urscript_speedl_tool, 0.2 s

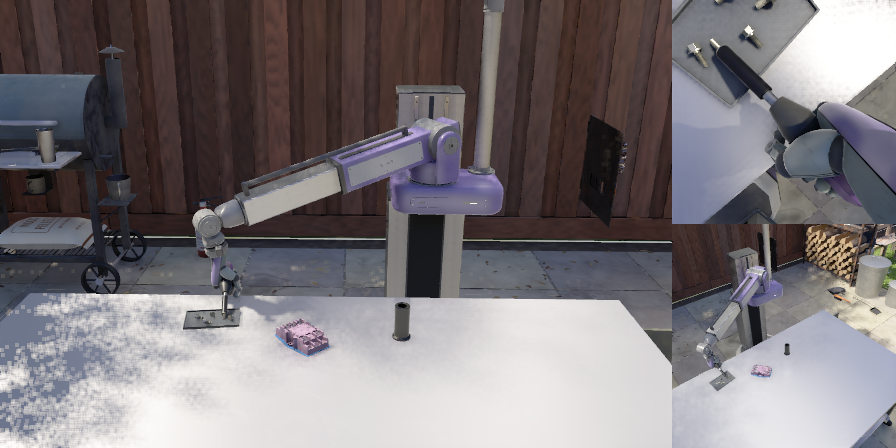R -269 854 1748, 77 62 18, -62 78 -3, 0, tips 36 65 102, 19 32 77, 6 29 74, -8 25 71, -21 28 71. Base. Camera 877, 0 35 94, 100 0 0

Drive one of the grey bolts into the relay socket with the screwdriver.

speedl(in_tool([0.007, -0.004, -0.003, 0.00, 0.00, 0.00]), a=5)
rq_move(255)
set_thumb([0.000, 0.000, 0.000])
set_index([0.000, 0.000, 0.000])
set_middle([0.000, 0.000, 0.000])
set_ring([0.000, 0.000, 0.000])
set_little([0.000, 0.000, 0.000])
set_base([0.000, 0.000, 0.00])
